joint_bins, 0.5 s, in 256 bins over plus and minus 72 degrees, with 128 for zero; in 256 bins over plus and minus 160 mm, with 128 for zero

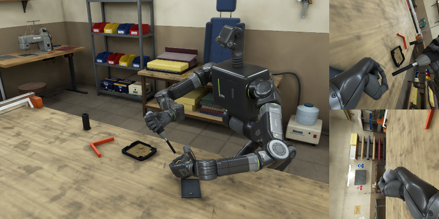R joints 76 9 -77 91 159 54 26, 635 142 255, 51 77 39, 84 -35 -41, 0, tips 35 65 102, 20 37 69, 5 35 69, -9 30 66, -21 29 65. L joints 54 45 -39 71 119 -77 35, 535 196 67, -46 -88 -12, -76 32 56, 0, tips 17 -40 107, 19 -51 108, 7 -43 71, -10 -41 64, -21 -40 57. Torso joints 184. Base. Camera 1067 1079 734, -43 -81 -39, -88 47 -2

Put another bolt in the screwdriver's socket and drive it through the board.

129 128 127 128 128 128 129 0 128 128 128 128 128 127 128 128 128 128 128 129 128 128 128 128 128 128 128 128 128 128 0 128 128 128 128 128 128 128 128 128 128 128 128 128 128 128 128 128 128 128
